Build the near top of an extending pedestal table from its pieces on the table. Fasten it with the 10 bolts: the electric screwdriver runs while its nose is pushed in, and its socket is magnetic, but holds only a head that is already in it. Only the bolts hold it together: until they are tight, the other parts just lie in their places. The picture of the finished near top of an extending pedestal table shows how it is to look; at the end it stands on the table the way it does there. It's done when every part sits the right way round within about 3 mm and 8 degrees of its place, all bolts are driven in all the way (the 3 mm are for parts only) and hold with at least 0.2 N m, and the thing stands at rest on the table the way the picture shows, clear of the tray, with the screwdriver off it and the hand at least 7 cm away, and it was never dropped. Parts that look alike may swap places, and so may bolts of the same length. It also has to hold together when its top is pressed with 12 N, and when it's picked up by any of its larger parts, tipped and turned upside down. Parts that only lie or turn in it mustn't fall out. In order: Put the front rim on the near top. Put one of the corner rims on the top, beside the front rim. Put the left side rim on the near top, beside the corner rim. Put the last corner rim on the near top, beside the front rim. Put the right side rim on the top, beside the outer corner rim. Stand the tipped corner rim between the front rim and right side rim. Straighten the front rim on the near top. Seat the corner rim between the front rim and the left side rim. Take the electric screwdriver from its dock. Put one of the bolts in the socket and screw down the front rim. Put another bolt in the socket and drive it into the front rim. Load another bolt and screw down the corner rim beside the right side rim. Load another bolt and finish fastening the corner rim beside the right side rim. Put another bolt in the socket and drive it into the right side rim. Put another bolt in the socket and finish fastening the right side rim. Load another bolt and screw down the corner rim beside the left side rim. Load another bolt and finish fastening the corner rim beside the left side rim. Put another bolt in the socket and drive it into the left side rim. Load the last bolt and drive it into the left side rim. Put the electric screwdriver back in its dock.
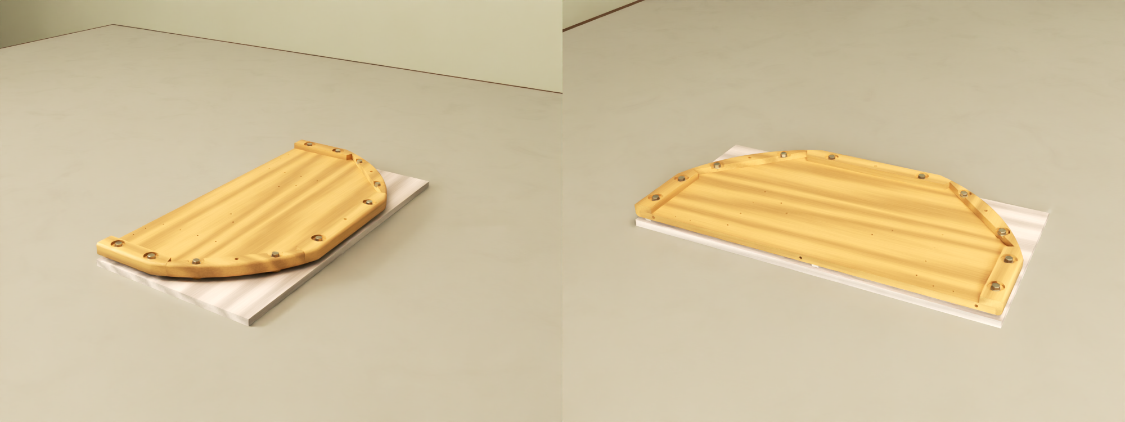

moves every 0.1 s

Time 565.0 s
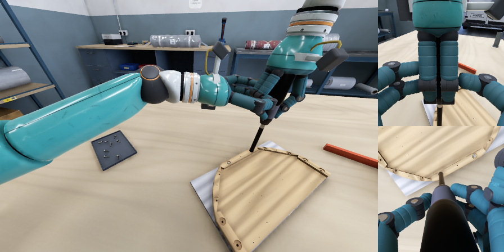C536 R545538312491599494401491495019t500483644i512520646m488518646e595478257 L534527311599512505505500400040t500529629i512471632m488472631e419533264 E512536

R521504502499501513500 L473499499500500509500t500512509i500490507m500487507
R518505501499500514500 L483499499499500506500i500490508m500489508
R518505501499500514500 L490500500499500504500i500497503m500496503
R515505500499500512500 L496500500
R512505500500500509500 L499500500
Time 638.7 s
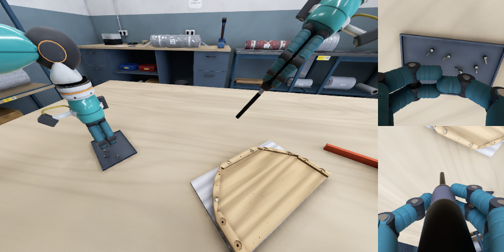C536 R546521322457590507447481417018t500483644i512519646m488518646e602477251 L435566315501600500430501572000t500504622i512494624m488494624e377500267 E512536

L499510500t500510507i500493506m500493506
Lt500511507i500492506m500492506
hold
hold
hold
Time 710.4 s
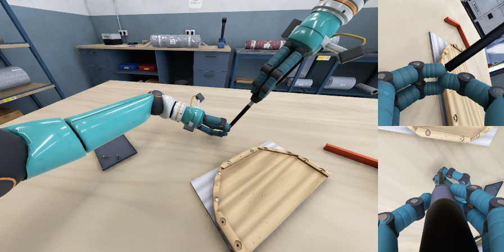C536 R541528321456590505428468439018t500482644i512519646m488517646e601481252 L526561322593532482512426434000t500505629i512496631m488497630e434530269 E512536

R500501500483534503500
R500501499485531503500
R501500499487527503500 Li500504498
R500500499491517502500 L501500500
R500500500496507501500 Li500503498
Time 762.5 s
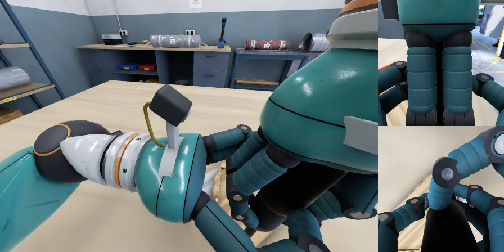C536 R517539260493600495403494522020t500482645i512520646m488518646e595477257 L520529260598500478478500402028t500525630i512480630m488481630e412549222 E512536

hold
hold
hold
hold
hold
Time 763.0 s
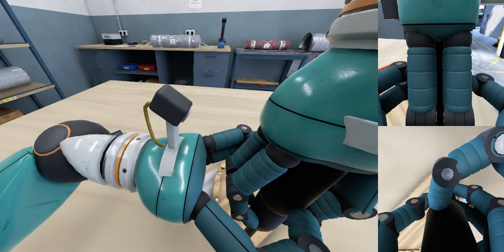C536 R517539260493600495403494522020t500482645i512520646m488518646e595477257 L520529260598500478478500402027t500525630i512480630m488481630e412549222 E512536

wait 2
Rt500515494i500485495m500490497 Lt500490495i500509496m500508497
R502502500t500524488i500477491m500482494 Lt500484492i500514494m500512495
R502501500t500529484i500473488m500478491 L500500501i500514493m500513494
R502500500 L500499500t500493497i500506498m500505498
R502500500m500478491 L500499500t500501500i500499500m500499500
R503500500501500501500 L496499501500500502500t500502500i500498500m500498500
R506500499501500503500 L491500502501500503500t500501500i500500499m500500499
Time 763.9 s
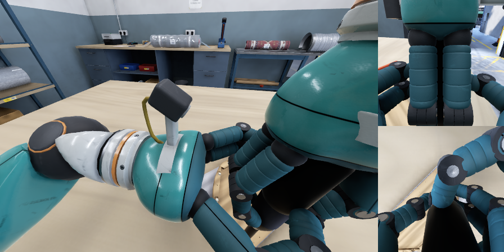C536 R518538260492600496403493521018t500483644i512520646m488518646e596477256 L519529260598502478478500402032t500527630i512477631m488479631e412548223 E512536

R510502498501501506500 L482500504502500506500t500500499i500500499m500500499e486496503
R513503497502501509500 L474498505502500509500t500504500i500496500m500496500
R515504496503500511500 L473497505502500510500t500510503i500487505m500485505
R518505497503500513500 L474497505502500509500t500514509i500485508m500483508
R517506496502500514500 L481497503501500506500t500511509
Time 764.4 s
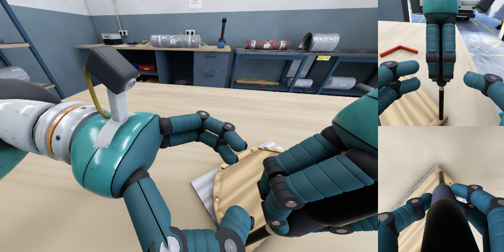C536 R524539259472596500406472521018t500483644i512520646m488518646e611479242 L506528263596519479479500402056t500538635i512464637m488464637e401544227 E512536

R516507496502500513500 L490498501501500504500t500505506i500493505m500493505
R514507497502500512500 L495499500
R512506497502500510500 Li500501500
R509504498501500507500
R507503499501501505500
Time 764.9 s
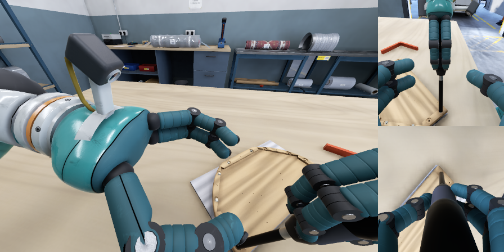C536 R530541258455589504413455519018t500483644i512520646m488518646e622478223 L504528263596521479479500402062t500540640i512461640m488461640e398543228 E512536

R504500500
R501497500i500473488
R500497500500499500500
R500498500
hold
hold
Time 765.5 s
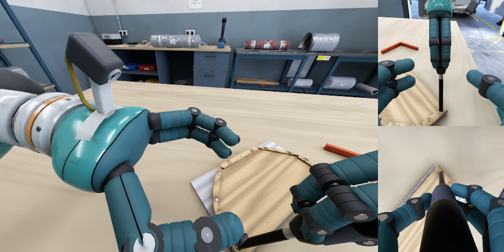C536 R531541258453588504414453519018t500483644i512520646m488517646e623478220 L504527263596521479479500402062t500540639i512461640m488461640e398543228 E512536

hold
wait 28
R500496500 L498501502503501501500t500499499i500501499m500501499
R501490500e501491501 L494503505508502502500
R502485505501498500500 L489506509517504503500t500497496i500502498m500502498
R505482516503494499500 L485509513527508505500t500495499i500504499m500504499
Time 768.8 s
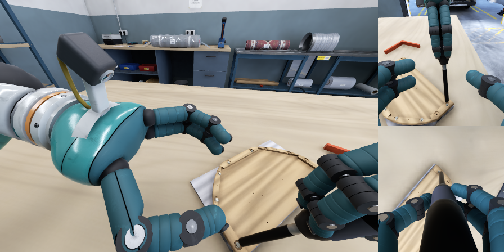C536 R531538258453588504414453519018t500483644i512520646m488517646e624475221 L502528265595525479476509403060t500539638i512462639m488462639e396541230 E512536

R507481528507488499500 L481510516533511507500t500488498i500509499m500509499
R509486537509482499500 L478511516534513508500t500481495i500515497m500516497
R509489543511479498500 L477513516533515508500t500482494i500515496m500515496
R509490547512479498500 L479514517533517508500t500484493i500514495m500514495e489484517
R509490548512478498500 L479514516532519508500t500496497i500505497m500505497
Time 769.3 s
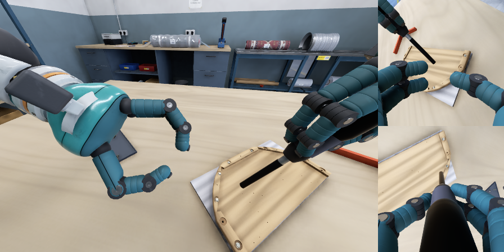C536 R536529279454589504412456481018t500483644i512520646m488517646e620473229 L490536275583552481448560439021t500517631i512479634m488479635e388533242 E512536

R509491546511478498500 L478513515531521508500t500514500i500492496m500492496
R509492545511479498500 L478513514529523508500t500507500i500499497m500499497
R509490547512479498500e484499524 L478511515528524508500t500510500i500493498m500493498
R509489548512479498500 L478511516527525508500t500502499i500499499m500499499
R508489547511479497500 L479513516526526509500
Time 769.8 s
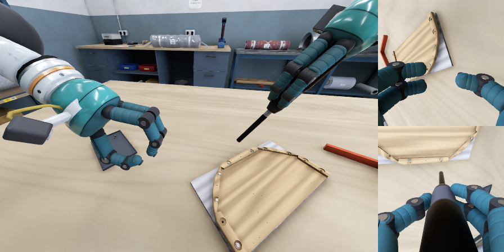C536 R541525305455589504428467439018t500483644i512520646m488517646e611474242 L477544283566573483426567506034t500526630i512475631m488475631e382523251 E512536

R508489542510481498500 L481513516525528509500t500498500i500502500m500502500
R507491534509484498500 L482512516523530509500
R505494525507488498500 L482512515521530510500t500497500i500501500m500501500
R503496515505492499500 L481513514519531510500t500493497i500505498m500505498
R502497508503496499500 L479513515518532510500t500488494i500509496m500509496
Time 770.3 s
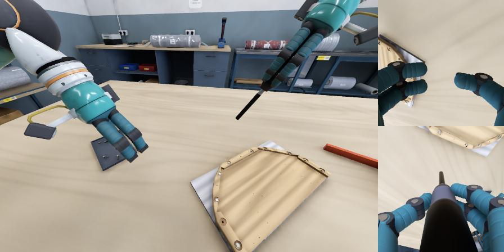C536 R544521321457590504446478418018t500483644i512520646m488517646e602474252 L467551291545589487436542565030t500524630i512477631m488477631e380514260 E512536

L478513515516533511500t500483491i500513494m500514494
L479512515514534511500t500488495i500510496m500510496
L480511515512534511500t500490496i500510496m500510496
L480511515510535512500t500496501i500505500m500505500
L480513515508535512500t500495501i500506500m500506500
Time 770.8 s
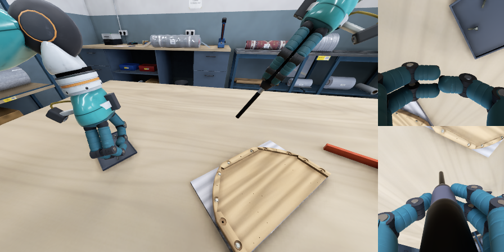C536 R545521323457590505448480417018t500483644i512520646m488517646e601474252 L455558300518598492486511598000t500506622i512491625m488491625e381506267 E512536

L482516514506532511500t500498502i500503502
L485519511504525509500t500510506i500494505m500494505
L491518507502516506500t500510506i500493505
L496514503501507503500t500509505e504507499
L499509501
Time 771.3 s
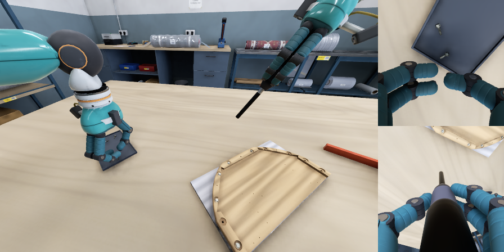C536 R545521323457590505448480417018t500483644i512520646m488517646e601474252 L447567306498600496531505595008t500513629i512488630m488488630e384505270 E512536

hold
hold
hold
hold
hold
hold
hold
hold
hold
hold
hold
hold
Rt500528485
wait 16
Ri500472487
L500500500499501498500
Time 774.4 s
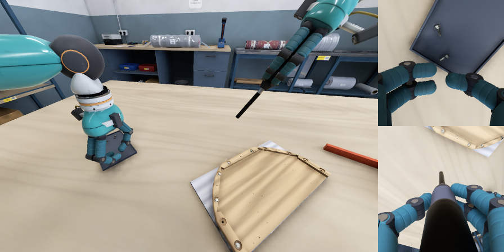C536 R545521323457590505448480417018t500483644i512520646m488517646e601474252 L447568306499600496531504595010t500514630i512487630m488487630e384506270 E512536

L500500501497503496500
L500500501495505493500
L500500501493506490500
L499500501494505491500
L500500501496503494500
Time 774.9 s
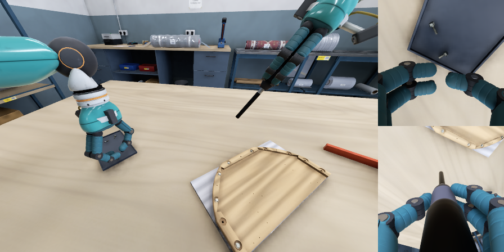C536 R545521323457590505448480417018t500483644i512520646m488517646e601474252 L447568306512598485540509591010t500514630i512487630m488487630e382505269 E512536

hold
hold
L500500500500500499500
hold
L499500500
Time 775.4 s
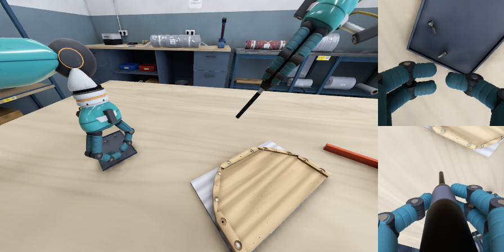C536 R545521323457590505448480417018t500483644i512520646m488517646e601474252 L447568306514598484541509591010t500514630i512487630m488487630e382506268 E512536

hold
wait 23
L499502501t500499500i500501500
L496506501
L495509501m500501500
L495511503i500501500
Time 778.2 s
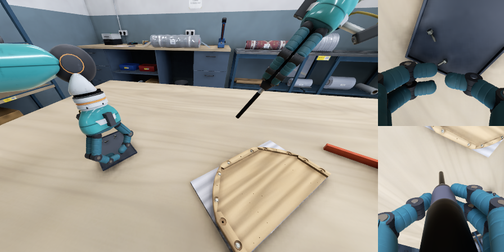C536 R545521323457590505448480417018t500483644i512520646m488517646e601474252 L446571307514598484541509591008t500513630i512488630m488487630e382506268 E512536

L497511503500500501500
L499509501
L501506500
hold
hold
Li500500501
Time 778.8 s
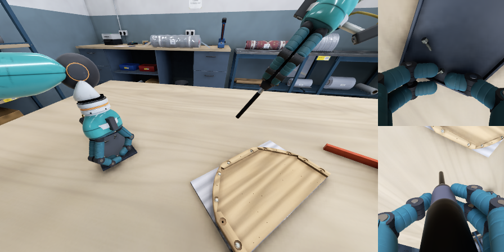C536 R545521323457590505448480417018t500483644i512520646m488517646e601474252 L445574308513598484541509591007t500513629i512489630m488488630e383507268 E512536

Lm500500501
hold
Lt500500501
Lt500496501i500504501m500505501
hold
Lt500495500i500504500m500505500
Lt500496500i500505500m500504500
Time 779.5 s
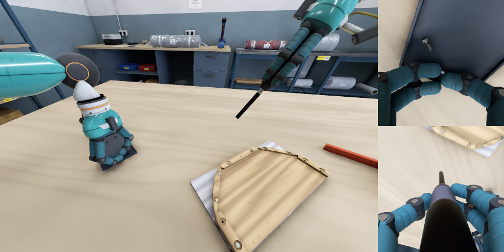C536 R545521323457590505448480417018t500483644i512520646m488517646e601474252 L445574308513598484541509591000t500508630i512492630m488494630e383507268 E512536

Lt500500499i500501500m500501500
Lt500499498i500501499m500501499
Li500501499
Lt500497499i500502500m500501500
Lm500501500
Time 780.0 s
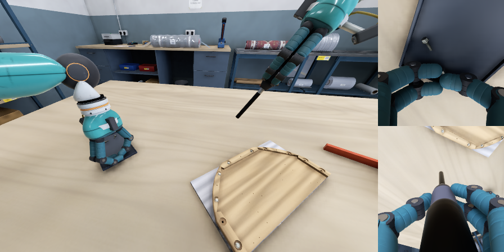C536 R545521323457590505448480417018t500483644i512520646m488517646e601474252 L445575308513598484541509591000t500507628i512493629m488495629e383507268 E512536

Lt500498500
Lt500499500
hold
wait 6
Li500503499
L500498500
